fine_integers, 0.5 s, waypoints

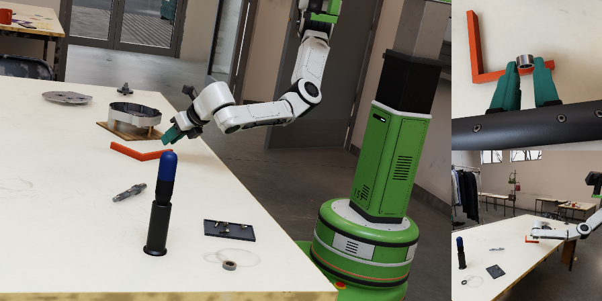R 858 274 61, 38 -57 -73, -84 -55 0, 21. Base. Camera 1313 1993 553, -33 -90 -27, -94 30 17
85756,27427,6142,23167,-12549,9221,2065,0,0,0

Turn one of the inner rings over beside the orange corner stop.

85826,27177,5937,23139,-12308,9478,1811,-1,0,0
